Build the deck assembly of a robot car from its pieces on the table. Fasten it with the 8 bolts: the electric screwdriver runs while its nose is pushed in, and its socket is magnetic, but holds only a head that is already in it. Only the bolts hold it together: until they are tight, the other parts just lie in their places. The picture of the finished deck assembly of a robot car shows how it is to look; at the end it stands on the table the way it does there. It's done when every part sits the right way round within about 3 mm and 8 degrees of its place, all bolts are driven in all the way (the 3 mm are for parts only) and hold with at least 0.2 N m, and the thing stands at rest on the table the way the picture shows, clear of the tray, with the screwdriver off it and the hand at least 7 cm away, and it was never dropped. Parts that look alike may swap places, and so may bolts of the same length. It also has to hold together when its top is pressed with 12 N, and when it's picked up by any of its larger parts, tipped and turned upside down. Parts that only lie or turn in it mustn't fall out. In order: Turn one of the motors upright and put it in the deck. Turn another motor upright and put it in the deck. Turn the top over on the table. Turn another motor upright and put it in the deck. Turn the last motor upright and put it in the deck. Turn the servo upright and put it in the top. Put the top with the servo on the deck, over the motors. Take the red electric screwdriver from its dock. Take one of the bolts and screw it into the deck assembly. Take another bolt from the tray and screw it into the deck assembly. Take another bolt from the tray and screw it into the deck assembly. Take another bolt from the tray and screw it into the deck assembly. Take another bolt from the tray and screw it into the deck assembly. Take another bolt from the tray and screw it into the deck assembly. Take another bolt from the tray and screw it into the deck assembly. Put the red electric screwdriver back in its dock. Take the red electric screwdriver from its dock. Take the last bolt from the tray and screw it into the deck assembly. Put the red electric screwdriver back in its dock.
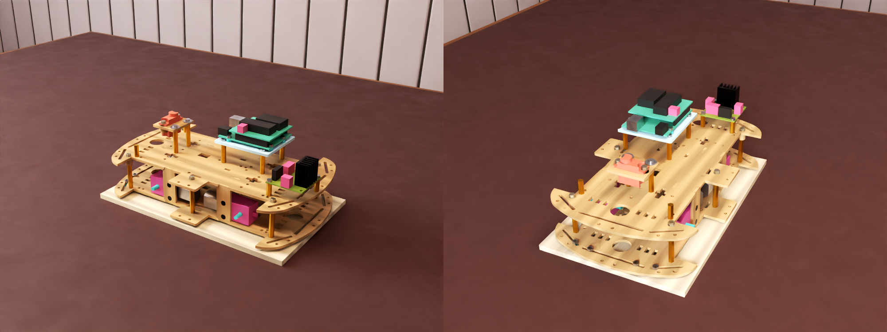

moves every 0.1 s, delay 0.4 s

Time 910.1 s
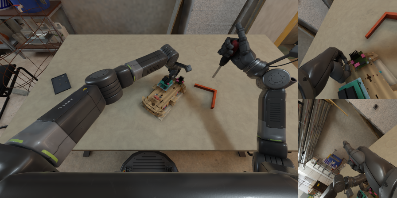C558 R567566358404491525526492596000t567594579i522534573m505529563r489528564l470556580e603614255 L536635373491599489437486424000t518461605i519445606m506456570r490459561l479460555e464575311 E500555

L496499495
L496500495
L495500495
L495501495i500500499
L496501496
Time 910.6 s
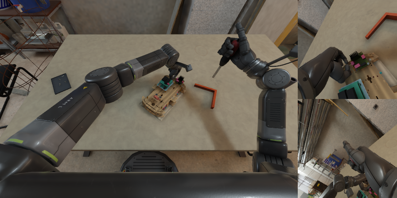C558 R567566358404491525526492596000t567594579i522534573m505529563r489528564l470556580e603614255 L536634373491599489437486424000t518461605i518443608m506456570r490459561l479460555e464573312 E500555

Lt500502500i500499500
L499498499i499498500
L500495500t500502500i499498501
L500488501t500502500i499497501
L501482501t500502500m500500502r500500502l500500501
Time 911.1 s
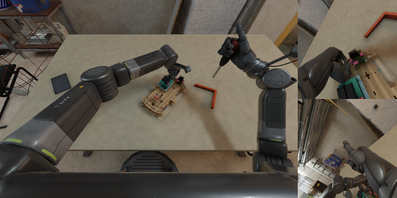C558 R567566358404491525526492596000t567594579i522534573m505529563r489528564l470556580e603614255 L535634372492599489437486423000t518461605i519443606m506456570r490459561l479460555e461574313 E500555

L500484500t500502500l500500502
Lt500502501m500500502r500500502
Lm500500502r500500502l500500502
Lm500500502r500500502
Lm500500502r500500502
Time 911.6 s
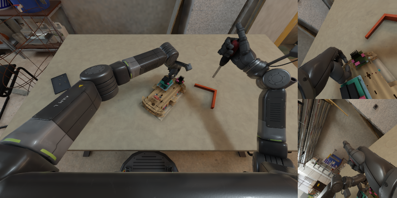C558 R567566358404491525526492596000t567594579i522534573m505529563r489528564l470556580e603614255 L535631372491599489437486424001t518464605i518440607m506457570r490459562l479460556e461572313 E500555

Ll500501501
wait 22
R496498500500499500500 L498496499
R486498504500497499500 L496485500e495486505
R473498508500496499500 L490473500
R460498512500494499500 L480463501
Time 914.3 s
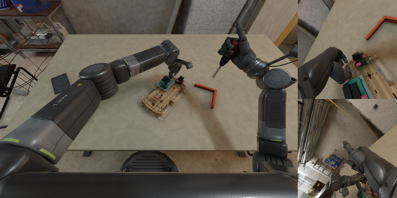C558 R567566358404491525526492596000t567594579i522534573m505529563r489528564l470556580e603614255 L535629372491599489437486424003t518466606i518439607m507457574r490459566l478461559e461571313 E500555

R452497515500492499500 L471462500500501499500e466481508
R449497516500492499500 L460471500502500498500
R449498517499492499500 L453484500503500497500t500501500
R449498516500492500500 L449496501503500497500
R451500516500492499500 L451505501503500497500
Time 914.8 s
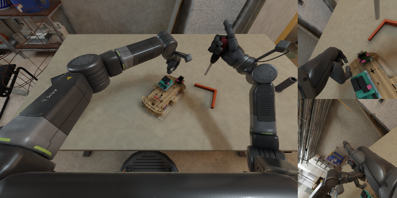C558 R555565362402491518519492598000t567594579i522534573m505529563r489528564l470556580e600614260 L530618373491599489437486424003t518466606i518439607m507457574r490459566l478461559e455565316 E500555

R455510515500491499500 L460521500504500497500
R463521513500491499500 L471532500504500496500e472519489
R478534508500491499500 L484535499503501497500
R491539503500493499500 L493526499
R500534500500496500500 L499514498501500499500
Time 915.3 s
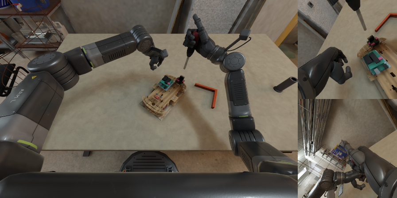C558 R530565370400491503504492600000t567594579i522534573m505529563r489528564l470556580e590613275 L508614373496600495437494423004t518467606i518439607m507457574r490459566l478461559e430564315 E500555

R501524499
R500511499500500499500
hold
hold
hold
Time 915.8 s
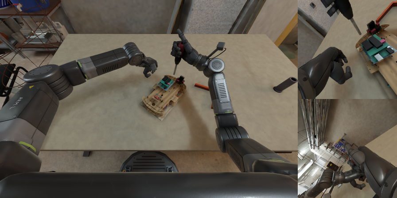C558 R522583373401490491492492599000t567594579i522534573m505529563r489528564l470556580e580615279 L502628373500600499436499423004t518467606i518439607m507457574r490459566l478461559e422572311 E500555

hold
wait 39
R499495498
R499491498
R499489498
R499489499
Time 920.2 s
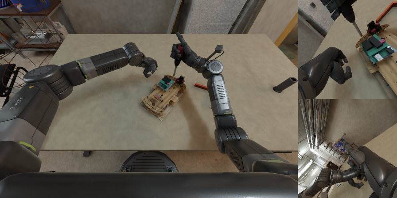C558 R522585373401491491492493599000t567594579i522534573m505529563r489528564l470556580e579616278 L502627374500600499436499423004t518467606i518439607m507457574r490459566l478461559e422572311 E500555

R499491499
hold
hold
hold
hold
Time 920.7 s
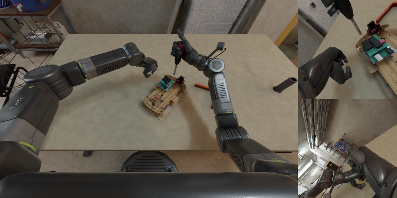C558 R522581373401491491492493599000t567594579i522534573m505529563r489528564l470556580e580615279 L502627374500600499436499423004t518467606i518439607m507457574r490459566l478461559e422572311 E500555

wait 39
R500500499
R499507499
R498514499501499500500
R497516499
R498513500
R498507499
hold
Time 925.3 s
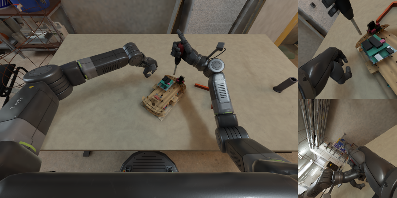C558 R522583373401491491492493599000t567594579i522534573m505529563r489528564l470556580e580615279 L502627374500600499436499423004t518467606i518439607m507457574r490459566l478461559e422572311 E500555

hold
R500498499
hold
hold
hold
R499501499
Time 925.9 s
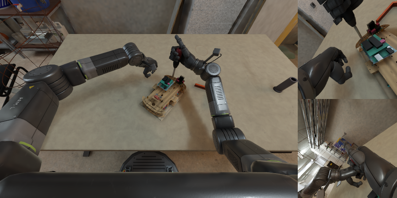C558 R521588373401491491491492599000t567594579i522534573m505529563r489528564l470556580e577617278 L502627374500600499436499423004t518467606i518439607m507457574r490459566l478461559e422572311 E500555

R499504499
R499507499
R499508499
hold
R499505500500500500500
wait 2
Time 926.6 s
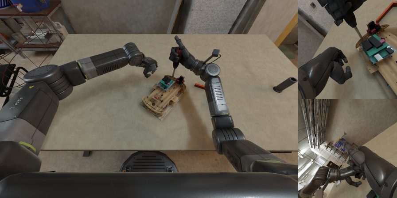C558 R521589373401491490491491599000t567594579i522534573m505529563r489528564l470556580e577617278 L502627374500600499436499423004t518467606i518439607m507457574r490459566l478461559e422572311 E500555

R500503499
hold
hold
hold
hold
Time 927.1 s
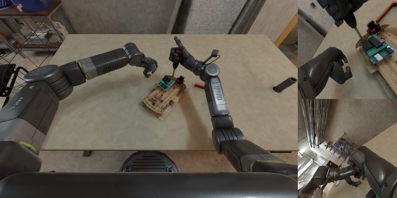C558 R521590373401492490491491599000t567594579i522534573m505529563r489528564l470556580e577617278 L502628374500600499436499423004t518467606i518439607m507457574r490459566l478461559e422572312 E500555

hold
hold
hold
Re487504499
hold
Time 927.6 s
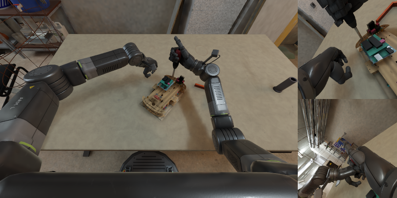C558 R521589373401492490491491599000t567594579i522534573m505529563r489528564l470556580e577617278 L502627374500600499436499423004t518467606i518439607m507457574r490459566l478461559e422572312 E500555

R500502499
R500497499
R500491499
R500484499
R499480499
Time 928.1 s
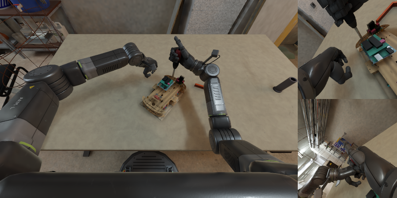C558 R521589373401492490491491599000t567594579i522534573m505529563r489528564l470556580e574618278 L502627374500600499436499423004t518467606i518439607m507457574r490459566l478461559e422572312 E500555

R499486498
hold
hold
hold
hold
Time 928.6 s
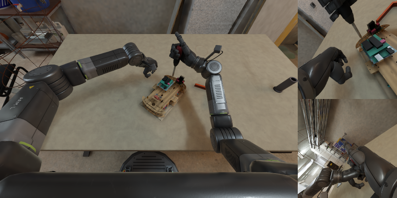C558 R521584373401491491491491599000t567594579i522534573m505529563r489528564l470556580e575617278 L502628374500600499436499423004t518467606i518439607m507457574r490459566l478461559e422572311 E500555

hold
hold
hold
hold
hold
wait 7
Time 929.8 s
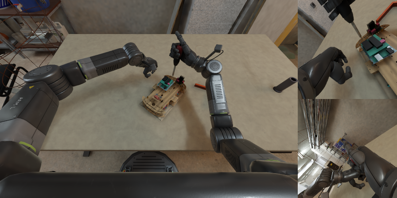C558 R521584373401491490491491599000t567594579i522534573m505529563r489528564l470556580e575617279 L502628374500600499436499423004t518467606i518439607m507457574r490459566l478461559e422572311 E500555

hold
hold
hold
hold
hold
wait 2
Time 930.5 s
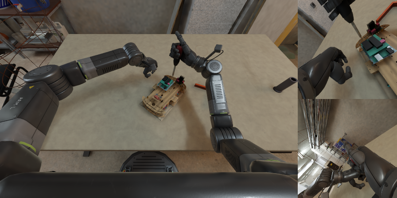C558 R521584373401491490491491599000t567594579i522534573m505529563r489528564l470556580e575617279 L502628374500600499436499423004t518467606i518439607m507457574r490459566l478461559e422572311 E500555

hold
hold
hold
hold
hold
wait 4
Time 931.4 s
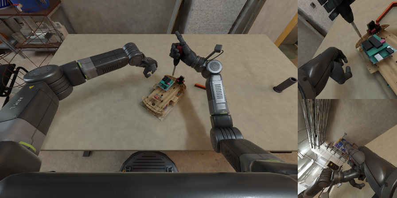C558 R521584373401491490491491599000t567594579i522534573m505529563r489528564l470556580e575617279 L502628374500600499436499423004t518467606i518439607m507457574r490459566l478461559e422572311 E500555

hold
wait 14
R499487497 L496499489500506500500
R498473494 L491499476500514500500
R495460487 L486499462500522500500
R491456479 L482499454500528500500
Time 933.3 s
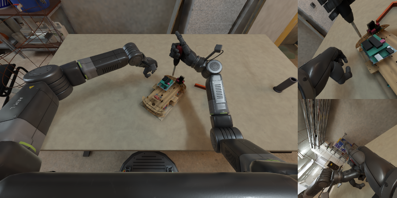C558 R521584373401491490491491599000t567594579i522534573m505529563r489528564l470556580e575617279 L502628374500600499436499423004t518467606i518439607m507457574r490459566l478461559e422572311 E500555

R488461467 L481499449500530500500e466497484
R485471456 L481500447500531500500
R483483449 L484500454500527500500
R482492447 L487500464499521500500
R482498448 L493499479499513500500
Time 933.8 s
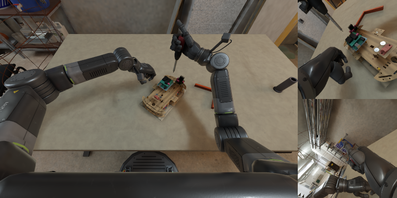C558 R519568367401491491491491599000t567594579i522534573m505529563r489528564l470556580e579615279 L496628358499600500415499448004t518467606i518439607m507457574r490459566l478461559e411572307 E500555

R482500448 L497499491
R482499447
R483499446
R485509452 L500499499
R488524462
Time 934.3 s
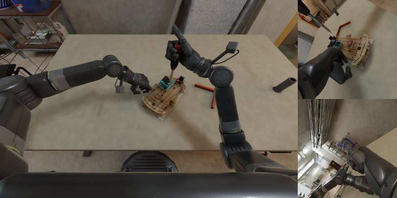C558 R510563342401491491492491599000t567594579i522534573m505529563r489528564l470556580e584620267 L490628341499600500402499482004t518467606i518439607m507457574r490459566l478461559e400572301 E500555

R492536478
R497542491e507501465
R500539499
R500530500
R500517500
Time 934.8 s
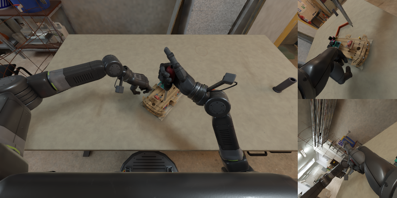C558 R503569319401491491492491599000t567594579i522534573m505529563r489528564l470556580e583626247 L490628341499600500402499482004t518467606i518439607m507457574r490459566l478461559e400572301 E500555

hold
R500501499
hold
hold
hold
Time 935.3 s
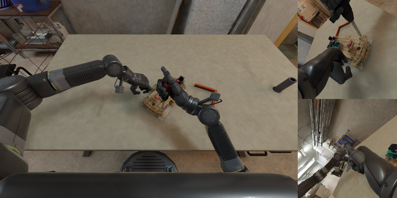C558 R503585318401490491491491599000t567594579i522534573m505529563r489528564l470556580e585626235 L490628341499600500402499482004t518467606i518439607m507457574r490459566l478461559e400572301 E500555

hold
hold
hold
hold
hold
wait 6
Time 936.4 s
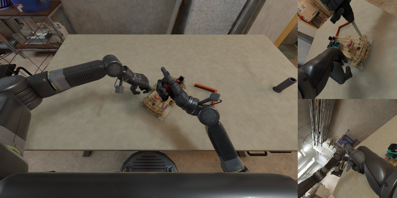C558 R503585318401491490491491599000t567594579i522534573m505529563r489528564l470556580e586626235 L490628341499600500402499482004t518467606i518439607m507457574r490459566l478461559e400572301 E500555

hold
hold
hold
hold
hold
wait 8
